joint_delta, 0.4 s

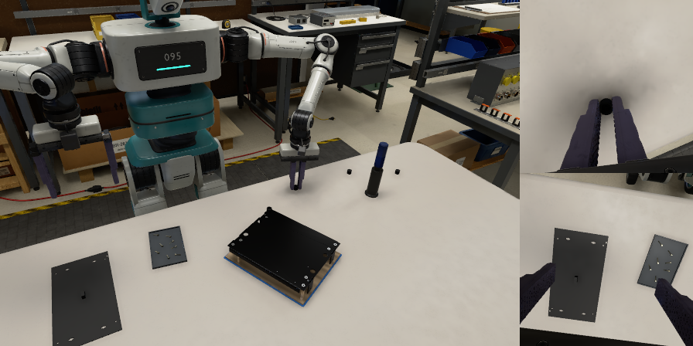R joints 119 67 -111 120 -78 89 -130, 379 -302 261, 0 0 -100, 0 100 0, 128. L joints 85 75 -123 119 -112 58 -149, 321 354 17, 1 0 -100, -34 -94 0, 16. Torso joints 394. Base. Camera 1187 -244 782, -73 38 -57, 45 89 2

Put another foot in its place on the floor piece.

R500500500501499500500500 L525522518524523538486484
